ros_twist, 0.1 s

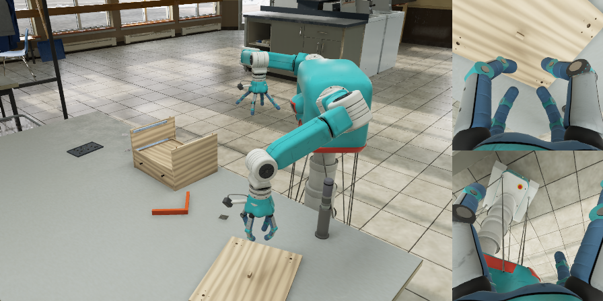R 308 -53 1018, 0 0 -100, -31 -95 0, 123, tips 0 -68 123, 96 0 109, 0 68 123, -96 0 109. L 296 708 912, 0 0 -100, 82 -57 0, 45, tips 0 31 123, 27 0 123, 0 -27 123, -27 0 123. Base. Camera 315 1601 1588, 7 -90 -43, -100 -8 0

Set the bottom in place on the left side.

right_twist: {linear: {x: 0.000, y: 0.000, z: 0.000}, angular: {x: 0.00, y: 0.00, z: 0.00}}
right_gripper: {position: 0.123}
right_thumb: {thumb_x: 0.000, thumb_y: 0.000, thumb_z: 0.000}
right_index: {index_x: 0.000, index_y: 0.000, index_z: 0.000}
right_middle: {middle_x: 0.000, middle_y: 0.000, middle_z: 0.000}
right_ring: {ring_x: 0.000, ring_y: 0.000, ring_z: 0.000}
left_twist: {linear: {x: 0.021, y: 0.015, z: -0.153}, angular: {x: -0.01, y: 0.00, z: 0.93}}
left_gripper: {position: 0.034}
left_thumb: {thumb_x: 0.000, thumb_y: 0.035, thumb_z: 0.000}
left_index: {index_x: 0.000, index_y: 0.000, index_z: 0.000}
left_middle: {middle_x: 0.000, middle_y: 0.000, middle_z: 0.000}
left_ring: {ring_x: 0.000, ring_y: 0.000, ring_z: 0.000}
cmd_vel: {linear: {x: 0.000, y: 0.000}, angular: {z: 0.00}}
